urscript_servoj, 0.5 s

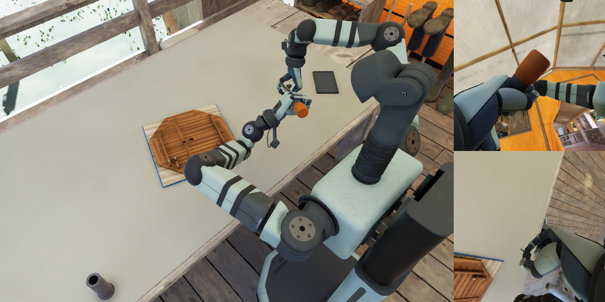R joints 140 31 49 89 71 -62 96, 476 -168 195, 26 69 -68, -66 -39 -64, 0, tips 15 33 90, 16 44 92, 6 37 59, -8 35 52. L joints 98 16 57 104 -68 -23 -53, 321 -127 291, -58 -81 -4, -22 20 -95, 0, tips 30 -53 86, 17 -31 58, 5 -30 57, -8 -28 51. Torso joints 580. Base. Camera -74 531 994, 48 -39 -79, -66 -75 -4
servoj([2.4446, 0.5389, 0.8564, 1.5492, 1.2332, -1.0750, 1.6758]) # right
rq_move(255) # right
set_thumb([0.015, 0.033, 0.090]) # right
set_index([0.016, 0.044, 0.092]) # right
set_middle([0.006, 0.037, 0.059]) # right
set_ring([-0.008, 0.035, 0.052]) # right
servoj([1.7081, 0.2806, 0.9924, 1.8076, -1.1839, -0.4051, -0.9267]) # left
rq_move(255) # left
set_thumb([0.030, -0.053, 0.086]) # left
set_index([0.017, -0.031, 0.058]) # left
set_middle([0.005, -0.030, 0.057]) # left
set_ring([-0.008, -0.028, 0.051]) # left
set_torso([0.580])
set_base([0.000, 0.000, 0.0000])

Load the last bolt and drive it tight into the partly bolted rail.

set_thumb([0.015, 0.034, 0.089]) # right
set_index([0.016, 0.043, 0.091]) # right
set_middle([0.006, 0.037, 0.058]) # right
servoj([1.6157, 0.2450, 1.0339, 1.9873, -1.2097, -0.0510, -1.1039]) # left
rq_move(253) # left
set_thumb([0.028, -0.055, 0.085]) # left
set_index([0.017, -0.039, 0.047]) # left
set_middle([0.004, -0.039, 0.048]) # left
set_ring([-0.009, -0.038, 0.045]) # left
set_base([0.000, 0.000, -0.0002])
